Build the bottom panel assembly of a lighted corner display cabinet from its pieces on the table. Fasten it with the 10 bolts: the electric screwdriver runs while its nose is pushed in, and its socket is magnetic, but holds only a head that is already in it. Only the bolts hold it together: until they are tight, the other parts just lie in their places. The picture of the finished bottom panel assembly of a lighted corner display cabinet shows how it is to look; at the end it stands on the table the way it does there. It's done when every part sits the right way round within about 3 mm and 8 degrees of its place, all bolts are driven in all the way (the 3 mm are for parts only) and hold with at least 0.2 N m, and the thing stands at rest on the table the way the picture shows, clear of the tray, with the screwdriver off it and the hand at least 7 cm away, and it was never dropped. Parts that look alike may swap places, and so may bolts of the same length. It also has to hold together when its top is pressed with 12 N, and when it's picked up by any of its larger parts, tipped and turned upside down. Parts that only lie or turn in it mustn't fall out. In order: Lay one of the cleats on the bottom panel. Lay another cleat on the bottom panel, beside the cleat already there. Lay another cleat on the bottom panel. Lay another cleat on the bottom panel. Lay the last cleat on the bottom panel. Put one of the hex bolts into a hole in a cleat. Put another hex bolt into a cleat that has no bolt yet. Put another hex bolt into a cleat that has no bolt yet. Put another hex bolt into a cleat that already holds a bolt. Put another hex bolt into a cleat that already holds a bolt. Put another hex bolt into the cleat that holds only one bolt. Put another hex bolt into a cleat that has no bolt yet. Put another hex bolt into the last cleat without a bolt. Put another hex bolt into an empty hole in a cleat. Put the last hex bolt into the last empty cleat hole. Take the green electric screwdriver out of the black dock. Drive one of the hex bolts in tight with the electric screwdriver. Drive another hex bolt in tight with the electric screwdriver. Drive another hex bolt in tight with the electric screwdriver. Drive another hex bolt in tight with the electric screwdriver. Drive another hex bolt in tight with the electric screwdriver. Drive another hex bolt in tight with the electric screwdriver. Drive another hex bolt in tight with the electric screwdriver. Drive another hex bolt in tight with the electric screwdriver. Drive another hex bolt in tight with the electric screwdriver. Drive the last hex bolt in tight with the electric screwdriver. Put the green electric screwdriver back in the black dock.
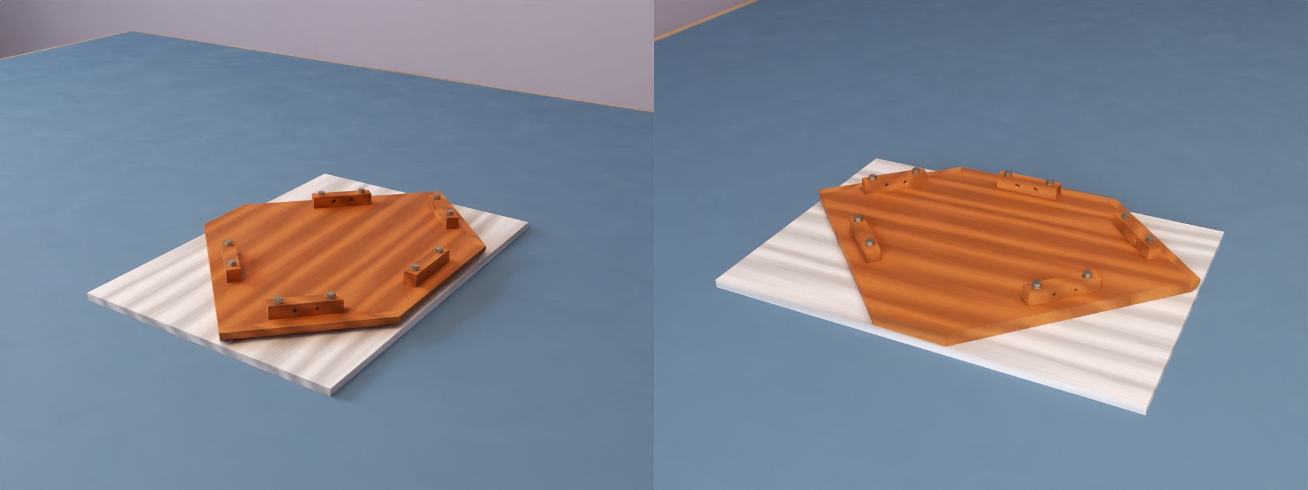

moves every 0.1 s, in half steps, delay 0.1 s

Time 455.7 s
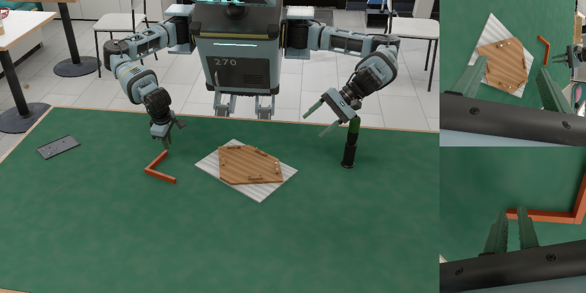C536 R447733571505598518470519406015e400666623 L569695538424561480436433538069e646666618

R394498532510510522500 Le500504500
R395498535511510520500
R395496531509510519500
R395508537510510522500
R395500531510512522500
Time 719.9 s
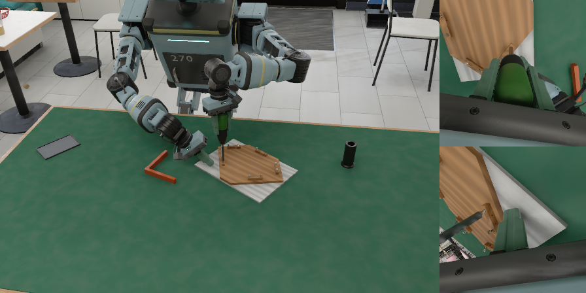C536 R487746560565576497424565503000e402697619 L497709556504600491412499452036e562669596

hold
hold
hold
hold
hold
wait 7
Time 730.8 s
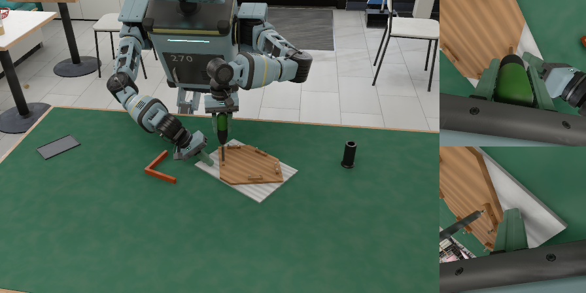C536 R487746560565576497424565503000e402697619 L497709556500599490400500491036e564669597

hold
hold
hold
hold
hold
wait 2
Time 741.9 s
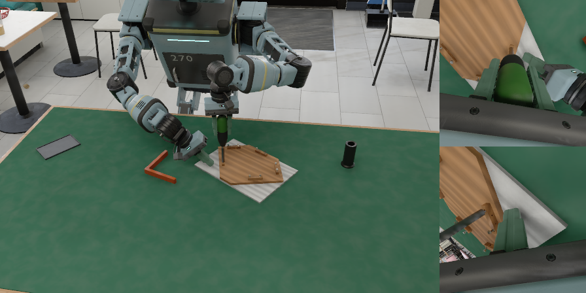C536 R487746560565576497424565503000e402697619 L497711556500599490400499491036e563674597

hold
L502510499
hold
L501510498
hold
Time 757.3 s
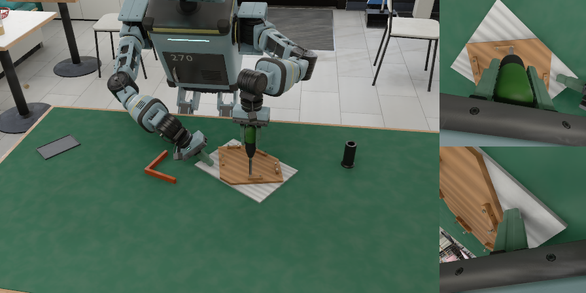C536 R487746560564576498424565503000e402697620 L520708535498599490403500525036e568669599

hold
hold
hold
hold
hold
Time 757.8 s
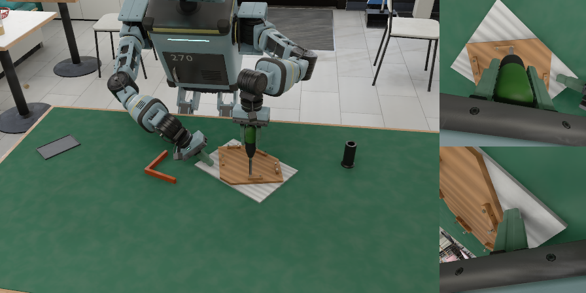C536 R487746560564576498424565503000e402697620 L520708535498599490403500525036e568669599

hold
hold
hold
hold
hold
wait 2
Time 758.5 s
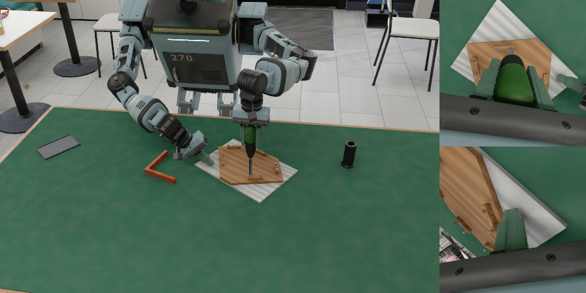C536 R487746560564576498424565503000e402697620 L520708535498599490403500525036e568669599

hold
hold
hold
hold
hold
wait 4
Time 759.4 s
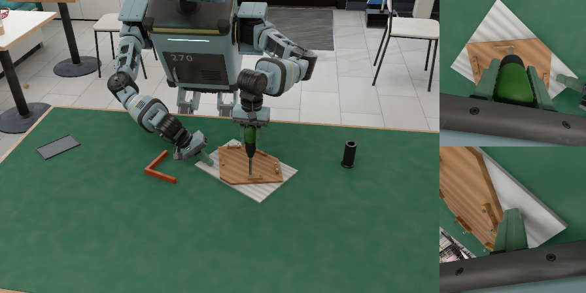C536 R487746560564576498424565503000e402697620 L520708535498599490403500525036e568669599

hold
hold
hold
hold
hold
hold
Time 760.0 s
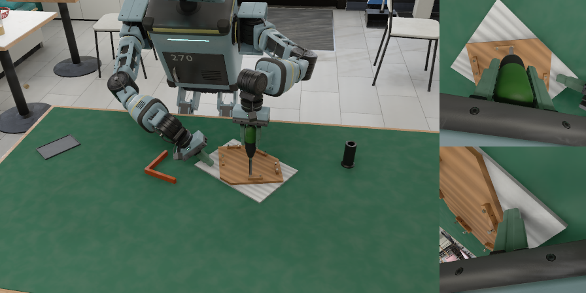C536 R487746560564576498424565503000e402697620 L520708535498599490403500525036e568669599

hold
hold
hold
hold
hold
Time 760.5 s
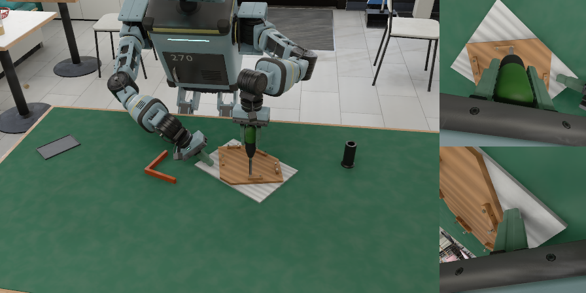C536 R487746560564576498424565503000e402697620 L520708535498599490403500525036e568669599

hold
hold
hold
hold
hold
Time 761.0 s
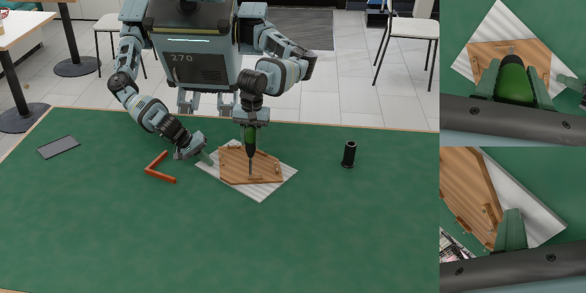C536 R487746560564576498424565503000e402697620 L520708535498599490403500525036e568669599

hold
L498500499
L496502499
L497504497
L499504498
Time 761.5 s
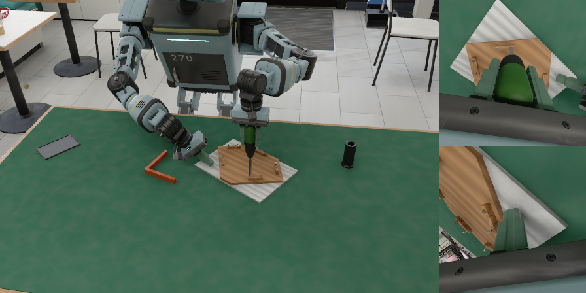C536 R487746560564576498424564503000e402697620 L520708535498599490403500526036e568669599

hold
L500502500
hold
hold
hold
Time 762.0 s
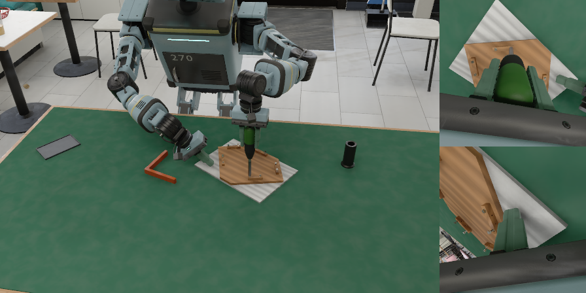C536 R487746560564576498424564503000e402697620 L519709534498599490403500526036e568669599

hold
hold
hold
hold
hold
hold
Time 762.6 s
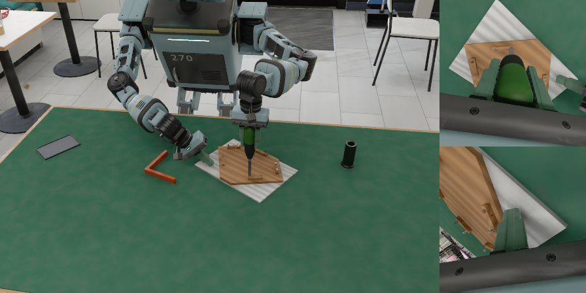C536 R487746560564576498424565503000e402697620 L519709534498599490403500526036e568669599

hold
hold
hold
hold
hold
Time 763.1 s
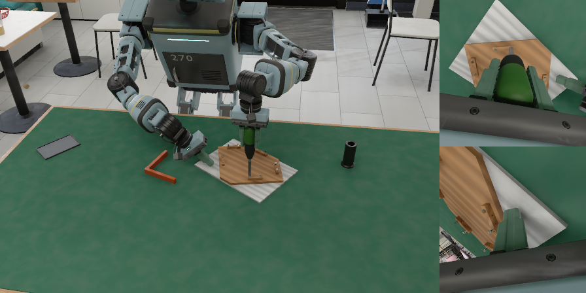C536 R487746560564576498424565503000e402697620 L519709534498599490403500526036e568669599

hold
hold
hold
hold
hold
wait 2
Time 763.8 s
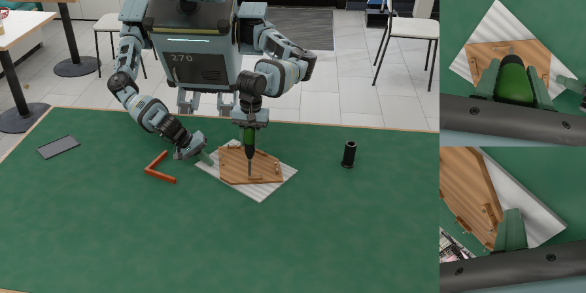C536 R487746560564576498424565503000e402697620 L519709534498599490403500526036e568669599

hold
hold
hold
hold
hold
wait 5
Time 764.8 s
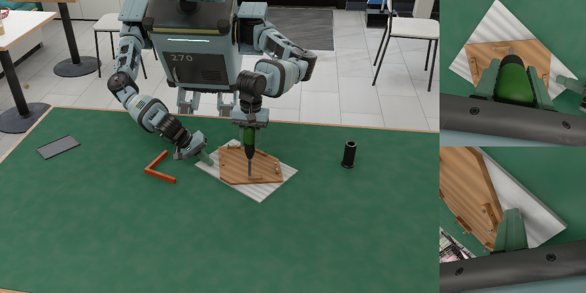C536 R487746560564576498424565503000e402697620 L519709534498599490403500526036e568669599

hold
hold
hold
hold
hold
hold
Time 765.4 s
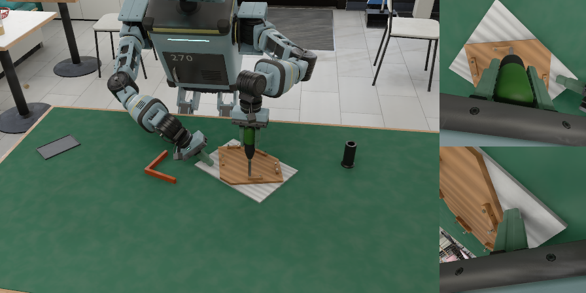C536 R487746560564576498424565503000e402697620 L519709534498599490403500526036e568669599

hold
hold
hold
hold
hold
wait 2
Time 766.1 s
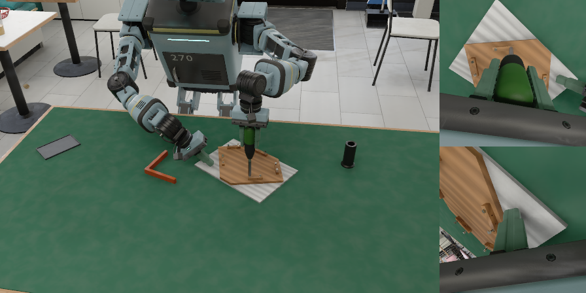C536 R487746560564576498424565503000e402697620 L519709534498599490403500526036e568669599

hold
hold
hold
hold
hold
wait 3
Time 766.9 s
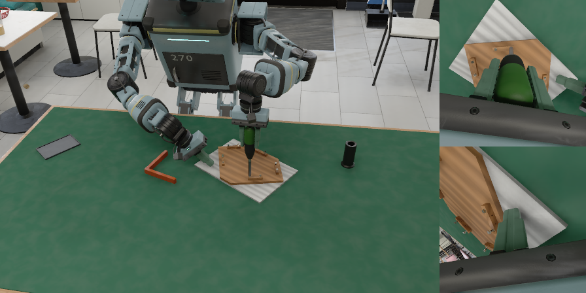C536 R487746560564576498424565503000e402697620 L519709534498599490403500526036e568669599

L501500498
hold
hold
L502500501
L502500501
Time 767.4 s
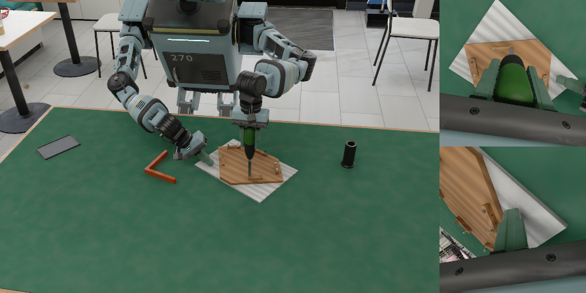C536 R487746560564576498424565503000e402697620 L519710534498600490403500526036e568669599

hold
L502502501
hold
hold
hold
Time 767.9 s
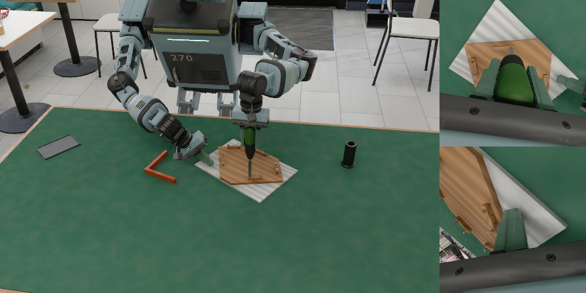C536 R487746560564576498424565503000e402697620 L520710535497599490403500526036e568669599

hold
L501500498
hold
hold
hold
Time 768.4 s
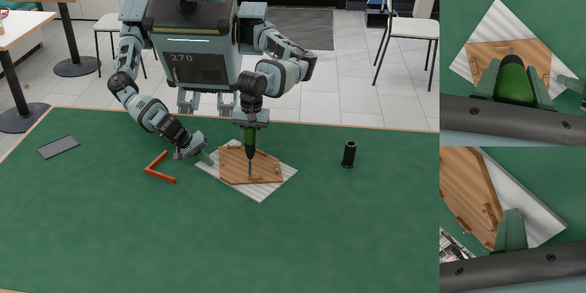C536 R487746560564576498424565503000e402697620 L520710535497599490403500526036e568669599

Le498512499
hold
hold
hold
R499510502
hold
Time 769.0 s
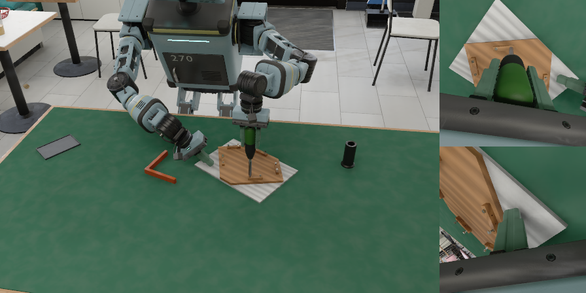C536 R487746560564576498424564503000e402697619 L520710535497599490403500526036e568671599

R499512502
hold
hold
hold
hold
hold
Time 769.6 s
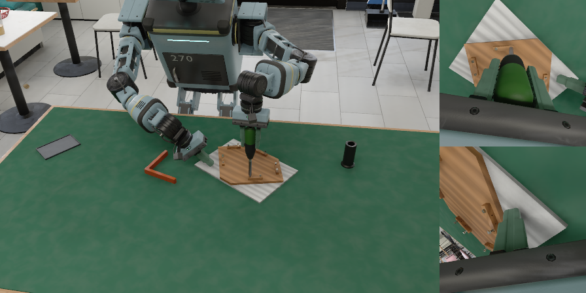C536 R487746560565576497424565503000e402697619 L520710535497600490403500525036e568671599

hold
hold
hold
hold
hold
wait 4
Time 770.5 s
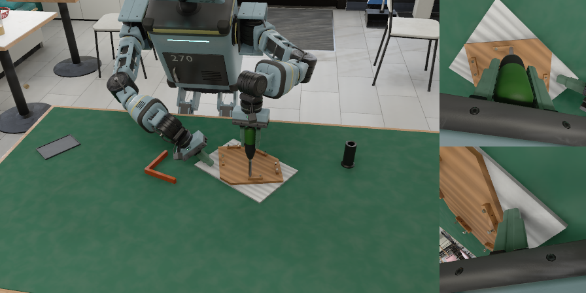C536 R487746560565576497424565503000e402697619 L520710535497600490403500525036e568671599

hold
hold
hold
hold
hold
hold
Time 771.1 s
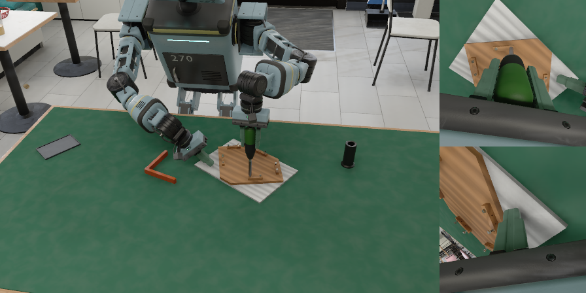C536 R487746560565576497424565503000e402697619 L520710535497600490403500525036e568671599

hold
hold
hold
hold
hold
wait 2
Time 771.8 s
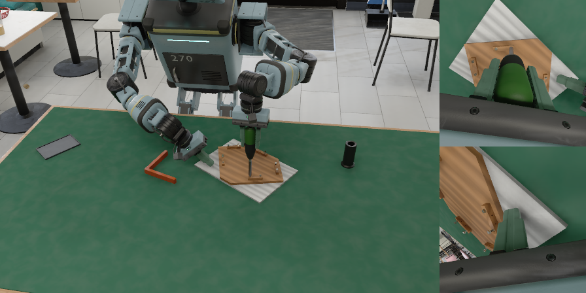C536 R487746560565576497424565503000e402697619 L520710535497599490403500525036e568671599

hold
hold
hold
hold
hold
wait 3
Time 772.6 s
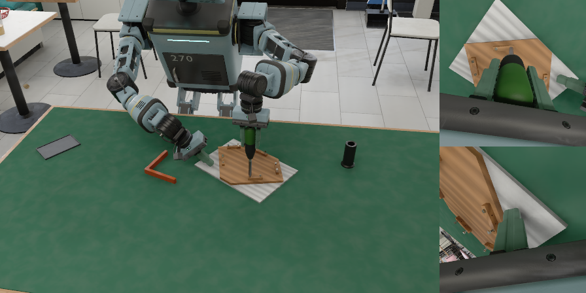C536 R487746560565576497424565503000e402697619 L520710535497600490403500525036e568671599

hold
hold
hold
hold
hold
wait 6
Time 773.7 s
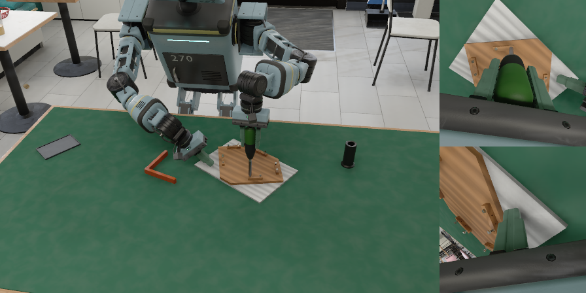C536 R487746560565576497424565503000e402697619 L520710535497600490403500525036e568671599

hold
hold
L500502500
L500504500
L501506498
L501508498
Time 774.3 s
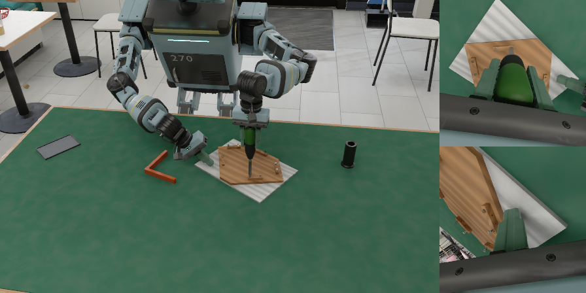C536 R487746560565576497424565503000e402697619 L520710535498599490403500526036e568671599

L501510498
L501510498
L501512498
L500512500
hold
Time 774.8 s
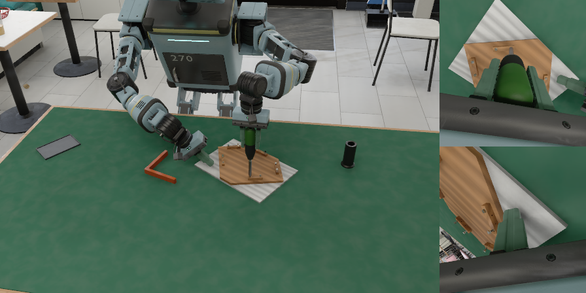C536 R487746560565576497424565503000e402697619 L520710535497599490403500525036e568671599

hold
hold
L502510499
L502512499
hold
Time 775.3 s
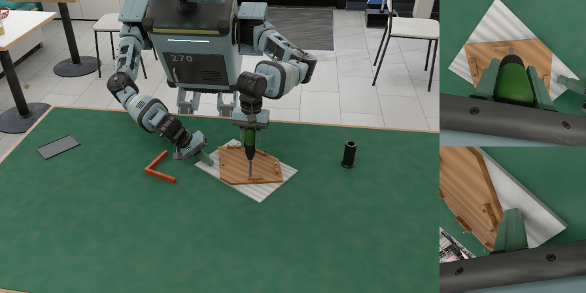C536 R487746560565576497424565503000e402697619 L520711535497599490403500526036e568671599

hold
hold
L501510498
hold
L501512498
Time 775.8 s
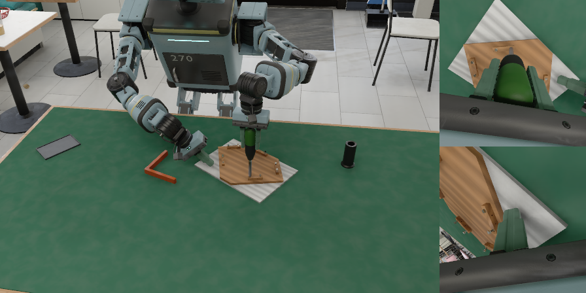C536 R487746560565576497424565503000e402697619 L520711535497599490403500525036e568672599

hold
hold
hold
hold
hold
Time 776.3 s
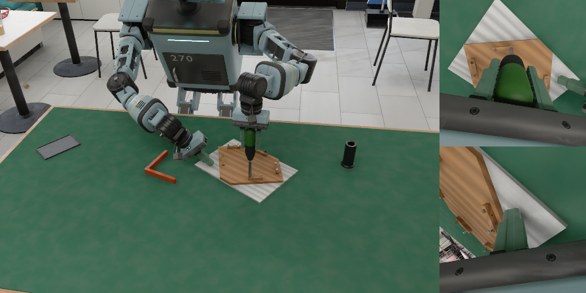C536 R487746560565576497424565503000e402697619 L520711535497599490403500525036e568672599

hold
hold
hold
L501512498
hold
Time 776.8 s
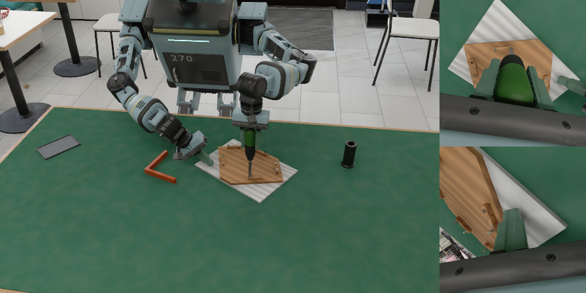C536 R487746560565576497424565503000e402697619 L520711535497599490403500525036e568672599

hold
hold
hold
hold
hold
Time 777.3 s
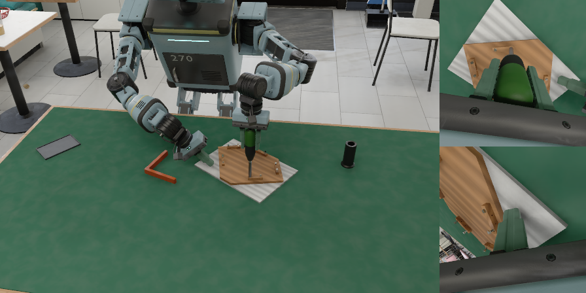C536 R487746560565576497424565503000e402697619 L520711535497599490403500525036e568672599

hold
L502510499
hold
L502510501
L500510500
